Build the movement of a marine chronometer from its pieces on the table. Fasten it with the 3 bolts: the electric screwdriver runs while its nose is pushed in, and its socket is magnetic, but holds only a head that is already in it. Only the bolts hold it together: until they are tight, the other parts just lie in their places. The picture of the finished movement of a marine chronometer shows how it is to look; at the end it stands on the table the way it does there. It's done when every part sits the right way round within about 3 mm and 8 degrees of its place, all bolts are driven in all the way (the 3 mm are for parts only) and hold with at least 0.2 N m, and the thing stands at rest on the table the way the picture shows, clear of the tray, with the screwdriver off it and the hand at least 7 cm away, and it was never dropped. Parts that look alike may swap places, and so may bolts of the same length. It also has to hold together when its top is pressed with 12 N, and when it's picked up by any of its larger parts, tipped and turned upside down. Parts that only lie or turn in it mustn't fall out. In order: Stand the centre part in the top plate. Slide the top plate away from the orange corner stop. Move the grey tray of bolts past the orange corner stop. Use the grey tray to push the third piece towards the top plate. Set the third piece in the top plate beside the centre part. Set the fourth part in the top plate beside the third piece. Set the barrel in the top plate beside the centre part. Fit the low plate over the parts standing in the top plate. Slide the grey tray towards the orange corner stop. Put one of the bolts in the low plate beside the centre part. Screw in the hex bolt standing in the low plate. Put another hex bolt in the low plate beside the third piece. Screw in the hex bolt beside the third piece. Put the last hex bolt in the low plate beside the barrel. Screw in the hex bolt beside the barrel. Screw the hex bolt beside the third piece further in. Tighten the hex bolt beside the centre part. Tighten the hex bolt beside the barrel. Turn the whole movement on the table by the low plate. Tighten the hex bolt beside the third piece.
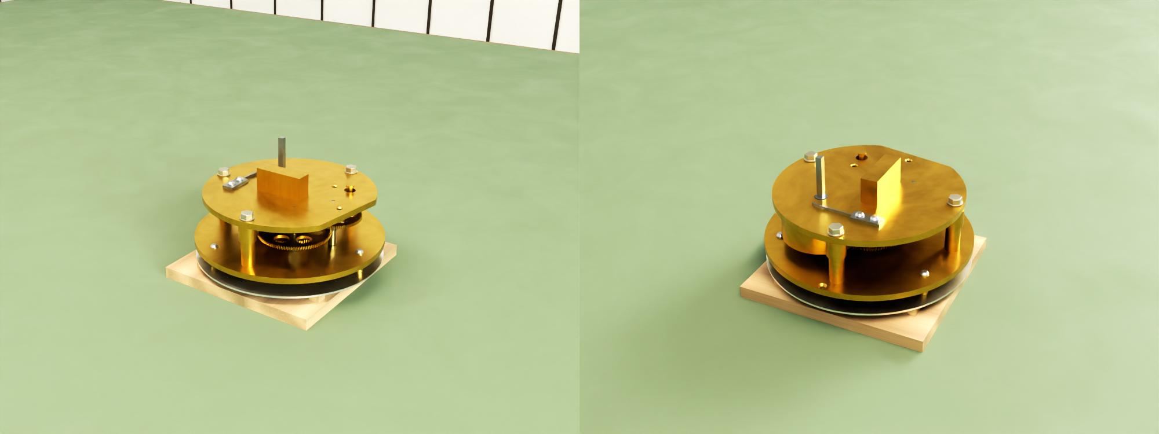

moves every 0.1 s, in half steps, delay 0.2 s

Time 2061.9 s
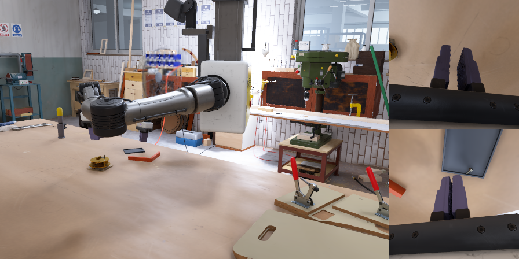C513 R431624719492599490434503575002e507557752 L404584571507600501461503408014e436548496

R541492490484532503500 L523516551506536500500
R536492487484532503500 L523518551507536502500
R531492487484532502500 L523518551505536502500
R529492486482534502500 L524516551505538502500
R526494482481532500500 L524514551506538500500
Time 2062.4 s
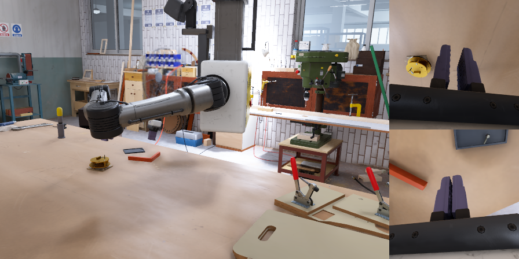C513 R441622717484597480456511589002e522553756 L409589585507600503436507424014e431551505

R522494479481532500500 L524516549506536500500e484506538
R520494478481532500500 L524516549505536502500
R518494479481532500500 L523514551505536502500
R515494478478530499500 L523516553505536502500
R513494476478530499500 L523516551505536502500
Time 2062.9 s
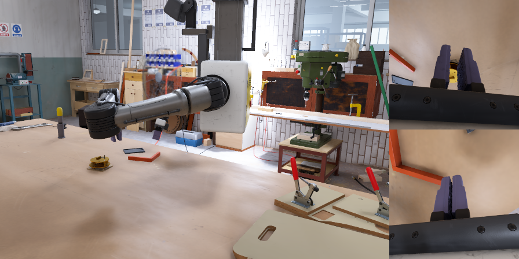C513 R447620713476592470485527595002e531551758 L416593599507600506414509450014e427554515

R510494475478530497500 L523516551507536502500
R512496474478530497500 L523516551507536502500
R513498476478530497500 L523516551505536502500
R513496476477528495500 L524516551505536502500
R511496477477528495500 L524516551506536504500
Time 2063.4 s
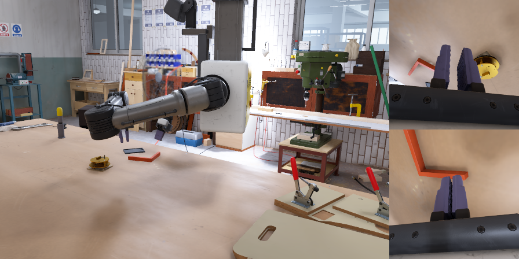C513 R450618707468586461512545589002e536550758 L422597614507599508402509482014e423558527

R510496475477528495500 L524516549508536504500
R512496474475528494500 L522516550507536502500
R512494474475526494500 L524516551505536502500
R510494475475526494500 L524516551506536504500
R510496475474526492500 L523516551506536504500
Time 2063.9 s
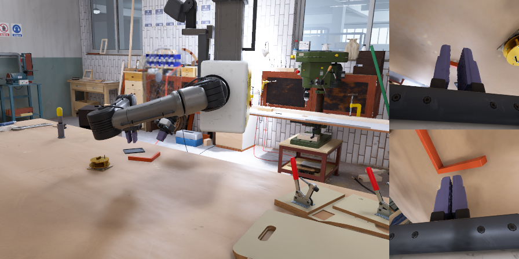C513 R453617700459577452537563568002e540550758 L430602629508599511402506519014e422561540

R510496475474524492500 L522514550508534504500
R511496477474524492500 L523514551508536504500
R513496476473524490500 L524514551506536504500
R513496476473524490500 L524514551506536504500
R510494475471522491500 L521514546505530502500
